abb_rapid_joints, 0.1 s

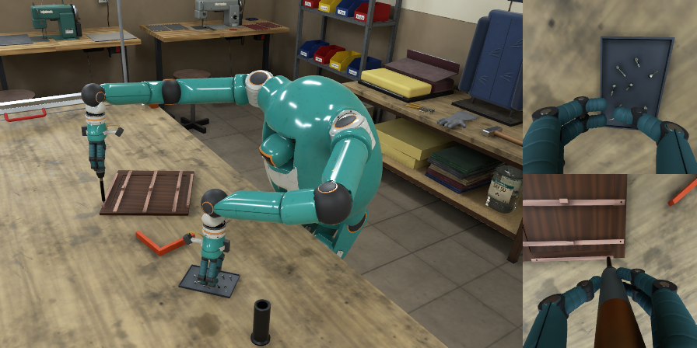R joints 85 58 -45 64 78 -99 -41, 618 -335 165, 3 4 -100, 46 89 5, 19, tips 0 -18 144, 12 17 145, -12 19 145. L joints 85 64 -77 104 -103 77 -77, 491 221 34, 6 5 -100, -75 -66 -8, 6, tips 0 12 129, 12 -11 131, -12 -11 130. Torso joints 435. Base. Camera 950 1110 890, -49 -73 -47, -84 54 5
T_ROB_R: MoveAbsJ [85.0,58.2,-44.8,64.5,77.8,-98.8,-41.0], vmax, fine, tool0;
T_ROB_R: g_MoveTo 19.1;
T_ROB_R: Set_thumb [0.0,-18.4,143.6];
T_ROB_R: Set_index [11.5,16.6,145.1];
T_ROB_R: Set_middle [-11.5,19.0,145.2];
T_ROB_L: MoveAbsJ [85.5,63.6,-77.1,104.2,-102.9,76.7,-76.6], vmax, fine, tool0;
T_ROB_L: g_MoveTo 6.4;
T_ROB_L: Set_thumb [0.0,12.3,129.2];
T_ROB_L: Set_index [11.5,-11.4,130.6];
T_ROB_L: Set_middle [-11.5,-11.0,130.5];
Set_torso [434.8];
Set_base [0.0,0.0,0.0];

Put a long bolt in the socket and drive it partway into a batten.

T_ROB_R: MoveAbsJ [85.3,57.9,-44.9,63.5,77.6,-98.9,-41.5], vmax, fine, tool0;
T_ROB_R: g_MoveTo 4.0;
T_ROB_R: Set_thumb [0.0,9.1,129.0];
T_ROB_R: Set_index [11.5,-1.4,138.0];
T_ROB_R: Set_middle [-11.5,-5.7,134.2];
T_ROB_L: g_MoveTo 6.2;
T_ROB_L: Set_thumb [0.0,12.1,129.2];
T_ROB_L: Set_index [11.5,-11.5,130.5];
T_ROB_L: Set_middle [-11.5,-11.1,130.4];
Set_base [-0.1,0.2,0.0];
